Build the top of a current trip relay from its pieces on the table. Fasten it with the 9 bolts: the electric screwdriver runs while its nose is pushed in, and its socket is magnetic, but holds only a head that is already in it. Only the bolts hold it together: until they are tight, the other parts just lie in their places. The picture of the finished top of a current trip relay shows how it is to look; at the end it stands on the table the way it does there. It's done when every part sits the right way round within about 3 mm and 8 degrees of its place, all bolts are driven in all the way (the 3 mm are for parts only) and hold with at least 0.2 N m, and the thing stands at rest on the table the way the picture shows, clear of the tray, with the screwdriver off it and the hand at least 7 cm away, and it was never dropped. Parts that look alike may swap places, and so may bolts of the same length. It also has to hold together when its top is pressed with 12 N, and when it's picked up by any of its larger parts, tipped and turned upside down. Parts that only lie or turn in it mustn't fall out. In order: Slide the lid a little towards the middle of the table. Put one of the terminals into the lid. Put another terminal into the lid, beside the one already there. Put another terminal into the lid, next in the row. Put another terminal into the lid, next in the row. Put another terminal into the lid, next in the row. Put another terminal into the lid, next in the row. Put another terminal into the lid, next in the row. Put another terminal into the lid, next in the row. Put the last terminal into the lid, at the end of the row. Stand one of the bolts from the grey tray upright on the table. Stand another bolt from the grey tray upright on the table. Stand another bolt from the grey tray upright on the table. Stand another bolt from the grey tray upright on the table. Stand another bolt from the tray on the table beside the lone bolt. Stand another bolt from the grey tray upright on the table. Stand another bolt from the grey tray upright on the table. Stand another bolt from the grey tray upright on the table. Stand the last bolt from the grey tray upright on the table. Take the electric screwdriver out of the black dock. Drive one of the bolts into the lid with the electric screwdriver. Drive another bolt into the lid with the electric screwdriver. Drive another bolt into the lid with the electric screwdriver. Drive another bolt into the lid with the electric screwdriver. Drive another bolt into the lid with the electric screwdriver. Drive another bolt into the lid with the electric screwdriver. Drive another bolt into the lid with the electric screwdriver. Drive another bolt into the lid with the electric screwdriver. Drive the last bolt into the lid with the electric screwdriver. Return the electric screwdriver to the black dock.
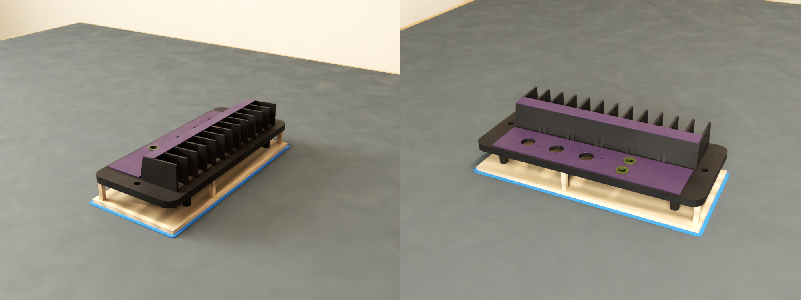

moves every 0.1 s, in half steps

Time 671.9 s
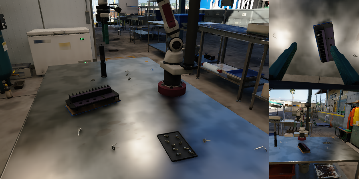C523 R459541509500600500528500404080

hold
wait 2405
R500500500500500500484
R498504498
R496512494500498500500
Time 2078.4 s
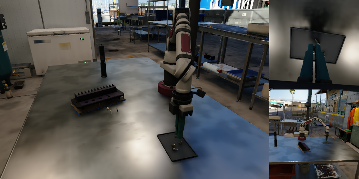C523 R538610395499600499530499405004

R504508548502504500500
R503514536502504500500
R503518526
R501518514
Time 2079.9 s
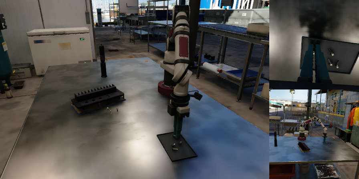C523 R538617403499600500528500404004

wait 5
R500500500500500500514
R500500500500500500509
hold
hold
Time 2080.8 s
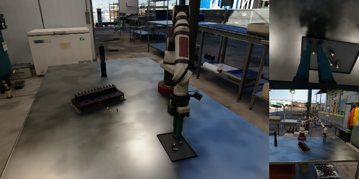C523 R538617403499600500528500404013

hold
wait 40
R500496500
R500488500500500500504
R500478500502500496500
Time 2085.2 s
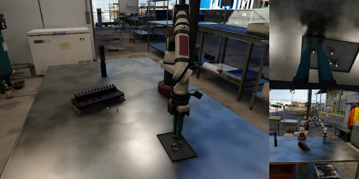C523 R538615403500600500528500404014

R498472500504500490500
R496478500507500480500
R496488498509500470500
R498494498511500464500
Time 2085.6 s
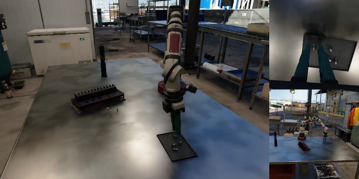C523 R537611403517598505528500404017

R498496500511500464500
R496496500511500466500
R494496498511500466500
R496502498509500472500
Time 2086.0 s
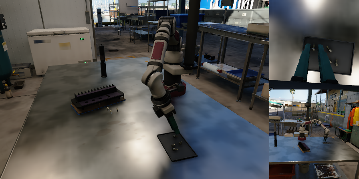C523 R536610402541590513528501404017

R498508500505500478500
R498512500504500488500
R498514500
R500512500
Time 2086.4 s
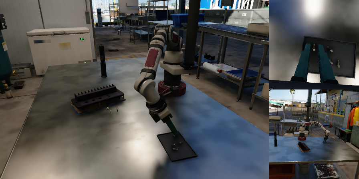C523 R536613402548586515528501404017

R502508500
hold
R500502500
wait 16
R500502500
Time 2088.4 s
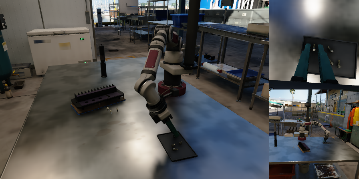C523 R536614402548587515528501404017

R500504500
R500506500
R500508500
R500510500
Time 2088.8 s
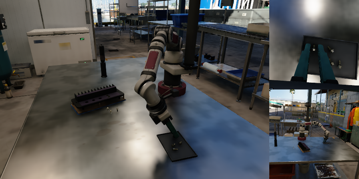C523 R536615402548587515528501404017

R498510500
hold
R500502500
hold
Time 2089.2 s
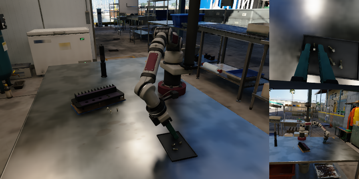C523 R536616402548587515528501404017

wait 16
R500502500500500500497
hold
hold
R500500500500500500497
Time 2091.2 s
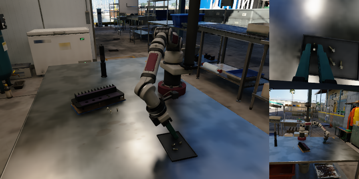C523 R536617402548587515528501404014

hold
R500500500500500500497
hold
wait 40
R500498500
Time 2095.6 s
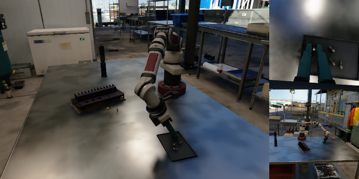C523 R536617402548587515528501404011

R500492500
R500484500
R496472504500502502500
R488464510500504506500
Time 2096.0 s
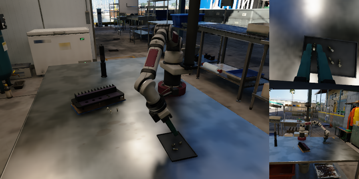C523 R535612403547587514527501404011

R475466521503506514500
R461472534503510522500
R452478544503514528500
R446480550505516534500
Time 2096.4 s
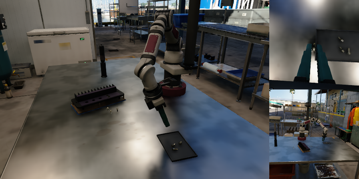C523 R527606411532594512518506402011

R442486554507516536500
R440490556505516534500
R440492556505516534500
R440492554505516536500
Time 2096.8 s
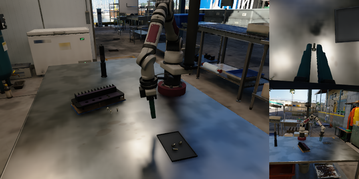C523 R514604422510599512503512401011

R440494554507516536500
R440494554507516536500
R440498554505516536500
R442502554505516536500
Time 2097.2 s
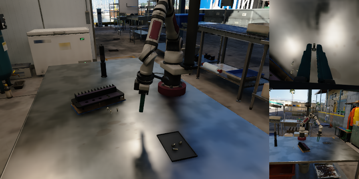C523 R502603434486598515488514402011

R442504554505518536500
R440504554505518536500
R440504554505516536500
R442506556505516536500
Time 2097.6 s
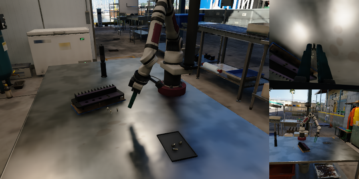C523 R490604446465591521472512405011

R442510556505516536500
R440512554505516536500
R442514550505516536500
R448516546505516534500
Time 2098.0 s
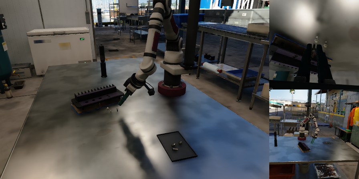C523 R478607457447579530459506409011

R457518538503512528500
R467520529503508522500
R477520521503506516500
R485520515502504510500
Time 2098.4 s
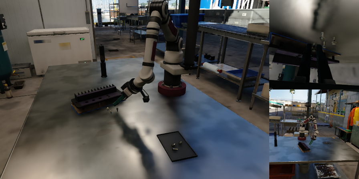C523 R472611463438571535453502412011

R490516510500504506500
R492514506500502504500
R496512502
R498510500
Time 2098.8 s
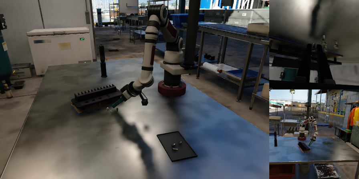C523 R470614464437569536452501413011

R500508500
R500506500
R500506500
hold
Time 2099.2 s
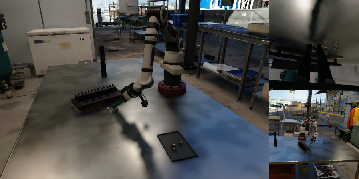C523 R470616464437569536452501412011

R500502500
R500502500
hold
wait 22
R500500500500500500508
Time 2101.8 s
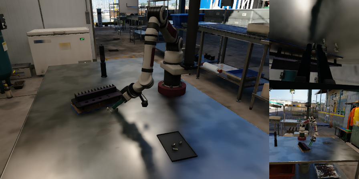C523 R470616464437569535452501412011

hold
hold
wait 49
R500498500
R502492498
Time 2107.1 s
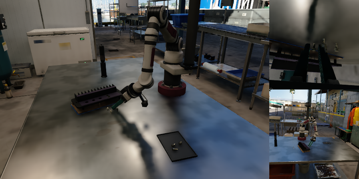C523 R470616464437569535452501412019

R508484494500500500497
R514474491500498500500
R521472485502494496497
R531478473504486492497
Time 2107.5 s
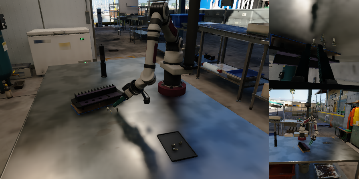C523 R473611462437570534454502411015

R539484462504480488500
R544492454503474484497
R548498448505470480500
R552500446505468480500
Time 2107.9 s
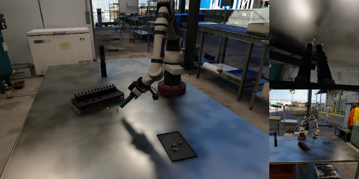C523 R483609452439576525471509405010

R554502446505468480500
R554504446505468480500
R552504446505468480500
R552502446503468478500
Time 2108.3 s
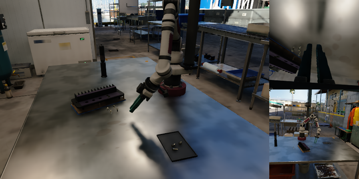C523 R494609441446583515496515401010

R552500446503468478500
R554500444503468480500
R554502444505468480500
R554500446505468478500
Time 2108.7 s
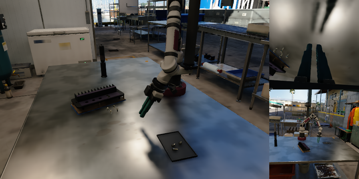C523 R505609429456590506522517404010

R554500446505468478500
R552500444503466480500
R550500446503466480500
R552498446503468480500
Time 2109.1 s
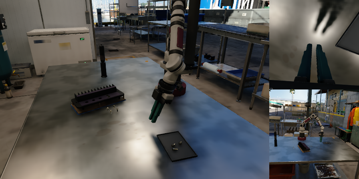C523 R516609418469595501546516413010

R554496446503468478500
R554498446505468478500
R554500446505468480500
R554502448503468480500
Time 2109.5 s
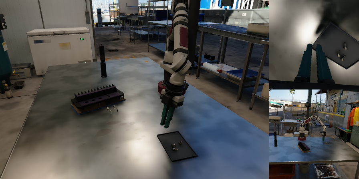C523 R528608407483599499567511427010

R550504450503468480500
R544506452503472482500
R537508461501478484500
R527510469502482488500
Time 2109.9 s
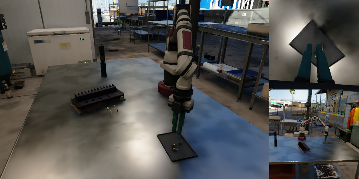C523 R537609397496600500581504442010

R519514479500488492500
R514518487500492494500
R506518494
R504516498
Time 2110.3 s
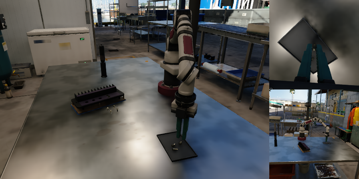C523 R540612394500600501585501447010

R502512500
R502508500
R500506498
hold
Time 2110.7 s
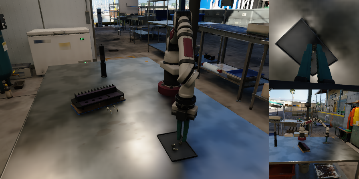C523 R541614394500600501585500447010

hold
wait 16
R500502500
R500504500
R500506500
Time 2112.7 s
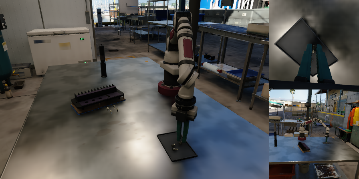C523 R541615394500600500585500447010

R498508500
R498508500
R500506500
R500504500
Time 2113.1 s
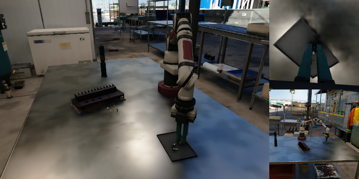C523 R541617394500600500585500447010

R500504502
hold
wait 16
R500500500500500500497
hold
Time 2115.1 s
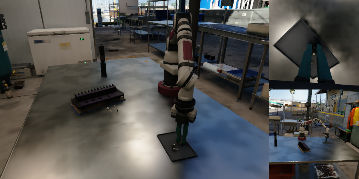C523 R541617394500600500585500447010

hold
R500500500500500500497
hold
hold
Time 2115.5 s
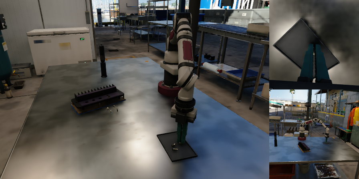C523 R541617394500600500585500447004

R500500500500500500506
hold
hold
hold
hold
hold
hold
R500500500500500500506
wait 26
R500498500
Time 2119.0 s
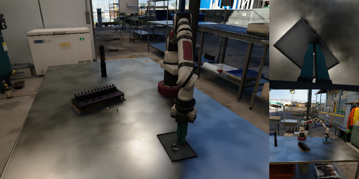C523 R541617394500600500585500447004

R500492500
R498486500
R498478502500506500500
R500476506500514500500
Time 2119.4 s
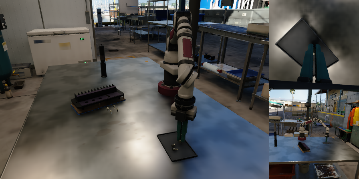C523 R540614394500600500584500446004

R498484510500526500500
R499494514500534500500
R497500516500536500500
R497500514500536500500
